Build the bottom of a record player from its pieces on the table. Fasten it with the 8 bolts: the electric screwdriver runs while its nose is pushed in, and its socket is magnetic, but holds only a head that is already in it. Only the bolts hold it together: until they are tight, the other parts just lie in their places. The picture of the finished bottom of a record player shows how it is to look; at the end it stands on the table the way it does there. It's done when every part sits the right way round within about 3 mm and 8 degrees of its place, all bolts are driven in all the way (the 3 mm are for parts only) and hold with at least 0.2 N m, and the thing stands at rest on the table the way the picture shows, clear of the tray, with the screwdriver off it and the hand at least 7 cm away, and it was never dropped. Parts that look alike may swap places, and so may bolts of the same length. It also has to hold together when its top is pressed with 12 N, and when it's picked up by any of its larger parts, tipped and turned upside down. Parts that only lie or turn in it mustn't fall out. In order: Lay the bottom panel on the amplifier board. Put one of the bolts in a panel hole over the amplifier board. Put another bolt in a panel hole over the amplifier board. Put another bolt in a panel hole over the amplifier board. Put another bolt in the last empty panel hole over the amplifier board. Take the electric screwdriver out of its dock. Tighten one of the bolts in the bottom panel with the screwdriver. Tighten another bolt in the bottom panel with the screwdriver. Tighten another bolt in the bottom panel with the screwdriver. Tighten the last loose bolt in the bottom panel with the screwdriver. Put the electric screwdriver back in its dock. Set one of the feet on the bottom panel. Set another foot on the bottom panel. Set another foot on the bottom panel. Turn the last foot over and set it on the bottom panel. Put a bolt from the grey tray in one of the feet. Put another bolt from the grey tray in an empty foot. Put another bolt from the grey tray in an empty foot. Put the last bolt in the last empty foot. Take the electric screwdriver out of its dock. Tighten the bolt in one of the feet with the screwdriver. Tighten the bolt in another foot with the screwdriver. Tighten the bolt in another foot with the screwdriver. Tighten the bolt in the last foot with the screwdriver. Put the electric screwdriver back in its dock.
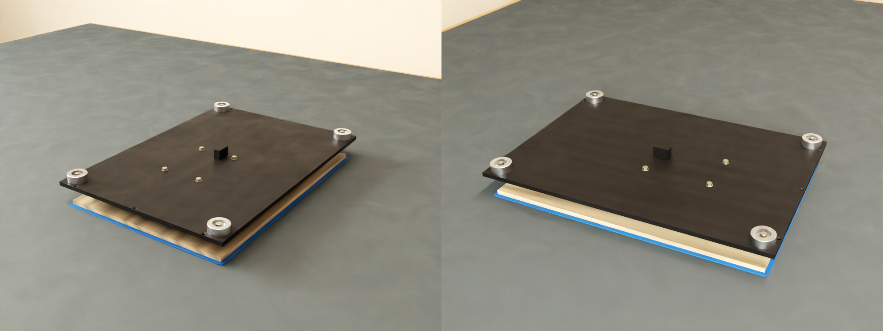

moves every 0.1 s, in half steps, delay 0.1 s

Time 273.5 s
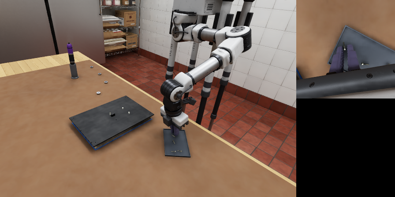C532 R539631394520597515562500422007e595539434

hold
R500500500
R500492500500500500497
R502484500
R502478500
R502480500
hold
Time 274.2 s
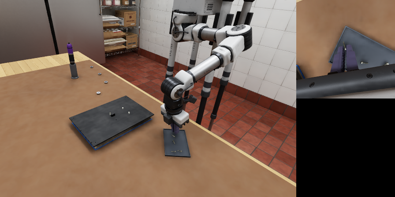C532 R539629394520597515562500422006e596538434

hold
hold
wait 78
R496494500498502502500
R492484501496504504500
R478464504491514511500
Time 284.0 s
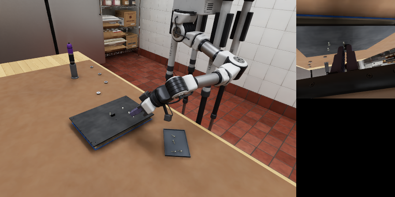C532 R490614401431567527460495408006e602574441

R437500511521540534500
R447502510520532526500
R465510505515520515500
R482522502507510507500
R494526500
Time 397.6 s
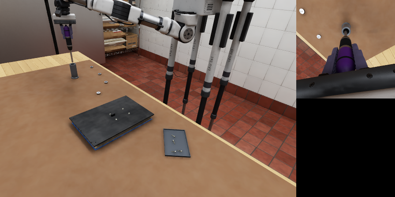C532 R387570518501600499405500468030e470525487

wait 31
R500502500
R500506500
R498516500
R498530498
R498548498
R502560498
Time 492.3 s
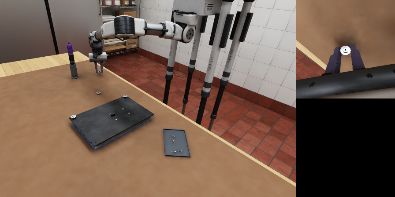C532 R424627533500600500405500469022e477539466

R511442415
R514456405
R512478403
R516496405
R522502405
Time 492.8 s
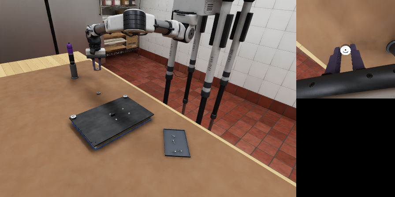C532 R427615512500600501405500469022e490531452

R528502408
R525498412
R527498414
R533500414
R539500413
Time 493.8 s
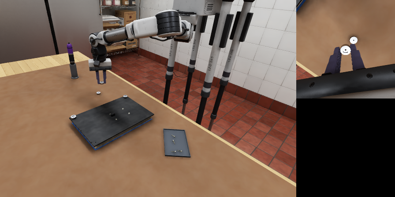C532 R446615467500600501405500469022e524528431

R566498427
R572498428
R578498428
R584498431
R590500431
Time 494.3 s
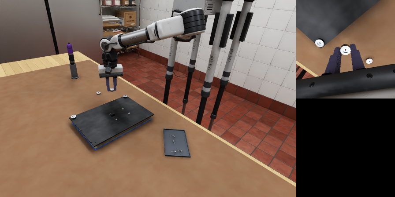C532 R464614448499600501405500469022e546525426

R596502432
R600502434500500498500
R600502436
R599502438
R601504438
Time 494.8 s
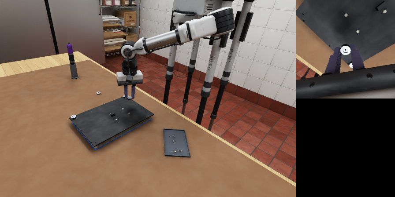C532 R489614431500600501405500469022e573523429

R593508445
R572512458
R548522472
R527536484
R513540493
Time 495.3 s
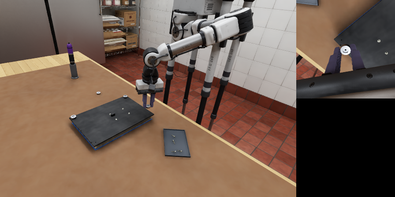C532 R509617419500600501405500469022e591524435

R502530496
R498516498
hold
hold
R500500500
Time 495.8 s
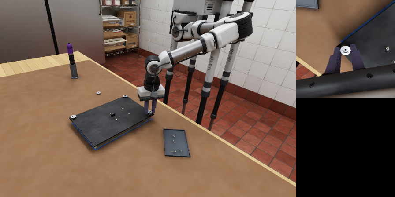C532 R511624418500600501405500469022e591527434

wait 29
R502502500
R502504500
R502506502
hold
R500502500
R498502500
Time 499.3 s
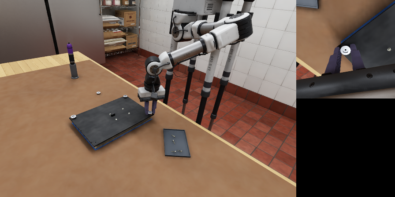C532 R511624418500600501405500469022e592528434

hold
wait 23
R502500500
R502498498
R502500498
R500502498
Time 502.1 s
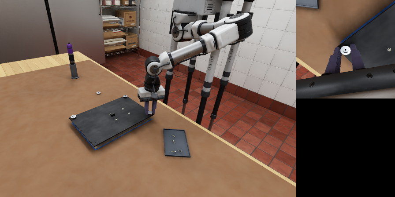C532 R511625418500600501405500469022e592528434

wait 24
R500502500500500500514
R500502500500500500508
hold
hold
hold
hold
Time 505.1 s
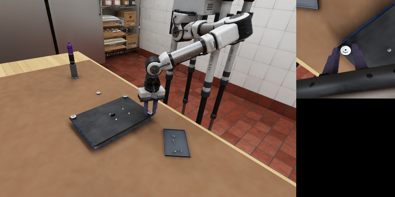C532 R511625418500600501405500469035e592528434

hold
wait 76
R500494500
R498484500500500500504
R488468505504500500500
R473452512508502503500
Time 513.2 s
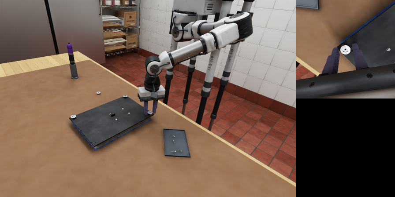C532 R511623417500600501405500469030e592527434

R444452523516506505500
R417466537522508506500
R398484546528508506500
R394496547529508508500
R396500550531508509500
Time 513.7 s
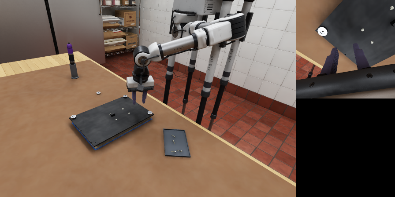C532 R495614424496599516404500474034e582529430

R397500554532508507500
R401500558530510506500
R407502560530510506500
R416504563530508506500
R422502566532508507500
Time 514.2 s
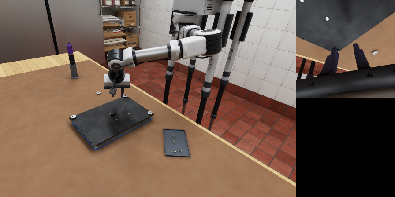C532 R468614438493590543402500482034e561543423

R424500570532508505500
R428500572532508505500
R431502577530508504500e429546510
R433502581530508504500
R444514576528508502500
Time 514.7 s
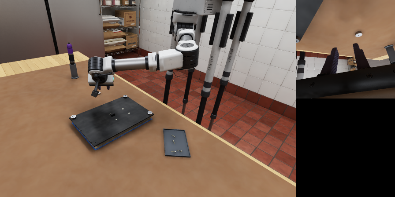C532 R449614456493574567401500490034e542557424

R457530563522506502500
R472548542514504501500
R482560523508502501500
R491554507
R496534500
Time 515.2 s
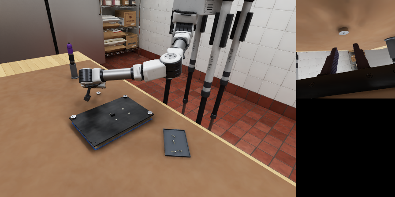C532 R438623470496562579400500495034e529569429

R500516500
hold
hold
hold
hold
hold
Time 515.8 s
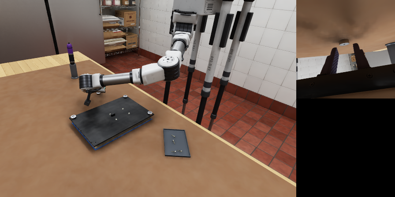C532 R438628470496562579400500495034e528572429

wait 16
R500502500
R500508502
R502516502
R502516502
R500510500
hold
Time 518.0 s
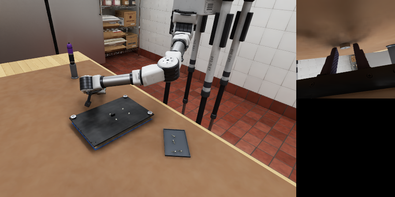C532 R438630471496562579400500495034e528573430

hold
R500500500500500500483
hold
hold
hold
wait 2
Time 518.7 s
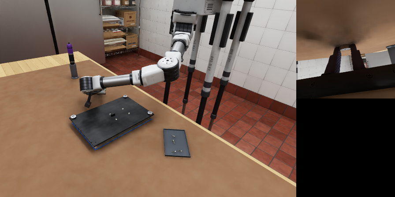C532 R438631471496562579400500495022e528573430

hold
R500496500500500500493
R500490500
R500486502
R500486502
R500490500
hold
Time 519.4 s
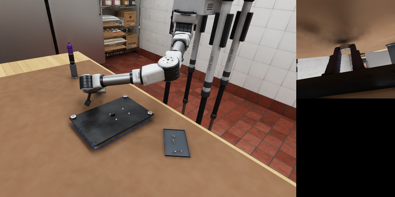C532 R438628471496562579400500495022e529572429

hold
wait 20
R500500500494500500500
R500500500486500501500e501470492
R500500502464500499500
R500502500440500497500
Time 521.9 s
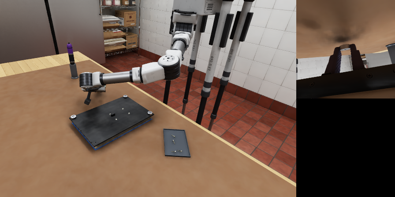C532 R438628471496565576400500495022e529570429

R500502500426500498500
R500502498420500497500
R500502498418500497500
R500502498416500497500
R500504500416500497500
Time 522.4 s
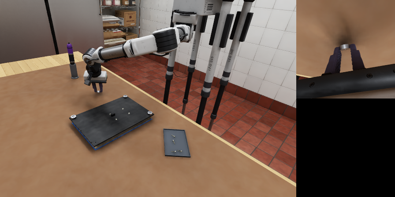C532 R438629471499597522400500495022e519540430

R500502500418500495500e395442582
R500502498420500495500e401488578
R500502496424500498500e408518575
R498502498442500499500e431530556
R498500500464498499500e457530535
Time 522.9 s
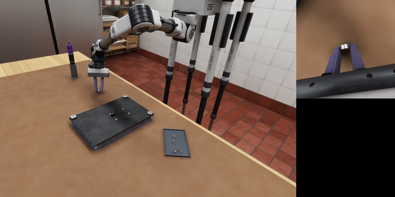C532 R439630470502588453400500495022e494528449

R502502500482498499500
R502504500
R502506500
R502508500500500500514
R500506500500500500508
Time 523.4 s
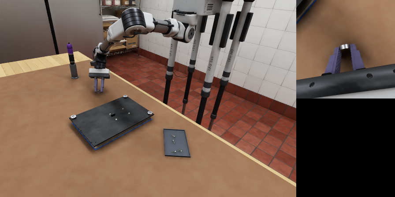C532 R438630470503578438400500495022e488532454

hold
hold
hold
hold
hold
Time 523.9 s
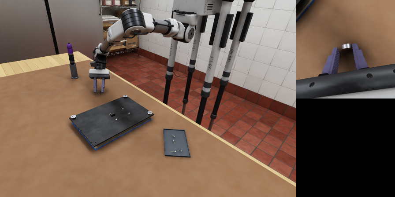C532 R438631470503578438400500495030e487532454

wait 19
R500500500502500500500
R500496500508500501500
R500492500520500502500
R500496498542500501500
R502502498564500501500
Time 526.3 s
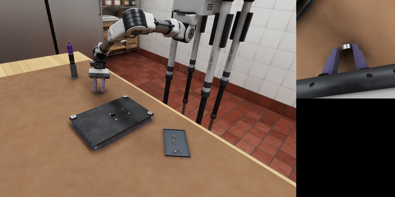C532 R438630470503582443400500495030e490531452

R500502496578500502500
R498500496582500503500
R497500494584500505500
R494500496584500505500e595606446
R497502494584500505500
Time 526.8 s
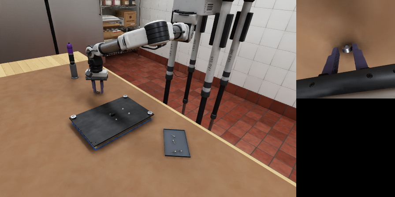C532 R438630470500600505400500495030e515540432

R496500496580500505500
R498496496562500503500
R500500500542500501500
R500504500522500500500
R500508500508500501487
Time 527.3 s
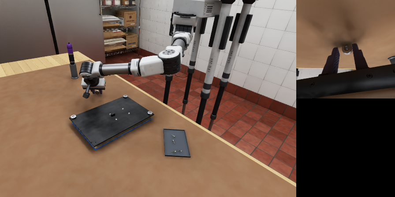C532 R437630468496580560400499494030e528566428

hold
hold
hold
hold
hold
